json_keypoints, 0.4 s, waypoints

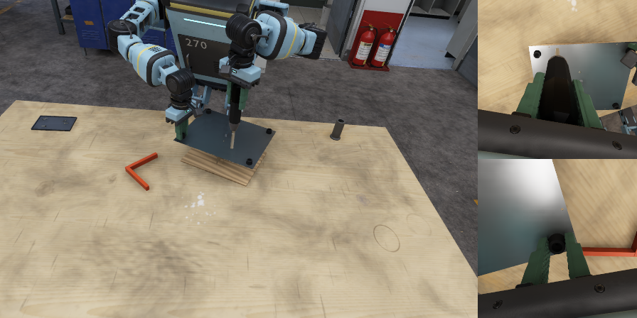R 533 49 130, 0 1 -100, 97 -26 0, 21. L 590 246 342, -1 0 -100, -42 -91 0, 33. Base. Camera 1400 411 837, -75 -13 -65, -25 96 10
{"right": {"points": [533.0, 48.6, 250.0, 513.5, 54.5, 130.0, 552.8, 43.9, 130.0]}, "left": {"points": [591.2, 245.9, 462.3, 579.2, 222.2, 342.3, 601.7, 270.5, 342.3]}, "base": [0.0, 0.0, 0.000]}

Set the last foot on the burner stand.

{"right": {"points": [533.9, 49.1, 247.2, 523.7, 51.9, 127.3, 543.1, 46.9, 127.2]}, "left": {"points": [591.3, 246.5, 463.8, 585.8, 237.4, 343.9, 594.4, 255.4, 343.7]}, "base": [-0.1, 0.3, 0.001]}
